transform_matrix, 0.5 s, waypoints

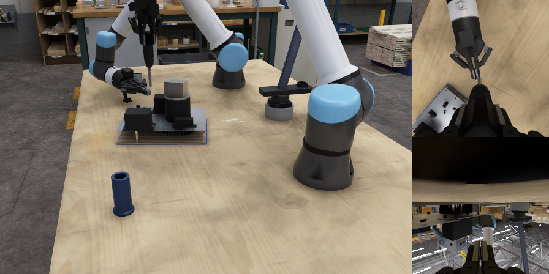R 453 -210 66, -60 79 -14, -79 -61 1, 2. L 431 -199 263, 0 -2 -100, -88 -47 1, 34. Camera 562 1199 510, -22 -88 -41, -97 24 0
right matrix: 0.078 -0.794 -0.603 0.453 -0.118 -0.608 0.785 -0.210 -0.990 0.010 -0.141 0.066; gripper: 0.002
left matrix: 0.469 -0.883 -0.002 0.431 -0.883 -0.468 -0.020 -0.199 0.017 0.011 -1.000 0.263; gripper: 0.034

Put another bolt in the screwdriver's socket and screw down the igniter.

right gripper: 0.000
left matrix: 0.469 -0.883 -0.001 0.437 -0.883 -0.469 -0.021 -0.191 0.017 0.011 -1.000 0.262; gripper: 0.024
